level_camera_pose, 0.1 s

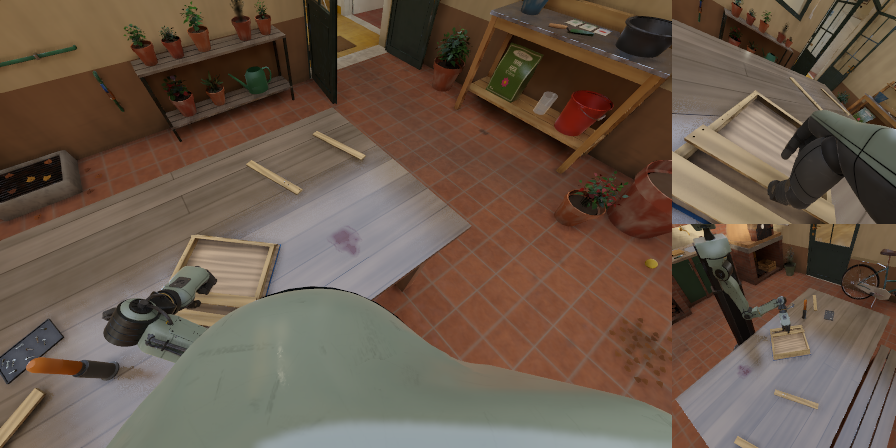R -404 741 241, -3 100 3, 15 -2 99, 24, tips 20 26 149, 19 86 150, 8 53 89, -13 48 80. Base. Head -12 57. Camera 836, 0 84 55, 100 0 0
R399685310497600503515498599024t500500500i500500500m500500500r500500500 B500500500 E500500

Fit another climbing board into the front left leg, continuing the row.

R399683310497600503515498599024i500499500m500500499r500501500
